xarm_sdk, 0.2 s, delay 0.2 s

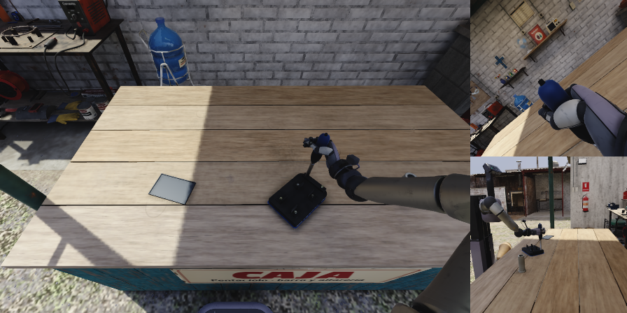R 585 -232 196, 50 87 1, 86 -50 -6, 0, tips 12 40 101, 17 38 103, 4 39 102, -10 41 100. Base. Head 0 50. Camera 126 -2 663, 64 0 -76, 0 -100 0
arm.set_servo_cartesian([584.5, -232.1, 196.0, -83.2, -86.5, -36.7])
arm.set_gripper_position(0)
arm.move_thumb(11.7, 40.1, 100.9)
arm.move_index(17.4, 37.7, 102.9)
arm.move_middle(3.7, 38.9, 102.3)
arm.move_ring(-10.1, 40.7, 99.8)
base.move(0.0, 0.0, 0.0)
head.move(0.0, 49.9)

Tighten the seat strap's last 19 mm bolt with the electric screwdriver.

arm.set_servo_cartesian([582.3, -237.9, 219.6, -78.9, -86.3, -41.0])
arm.move_thumb(23.7, 63.1, 87.8)
arm.move_index(15.4, 15.2, 87.4)
arm.move_middle(4.1, 34.3, 99.4)
arm.move_ring(-10.1, 40.6, 99.8)
base.move(0.0, 0.1, 0.0)
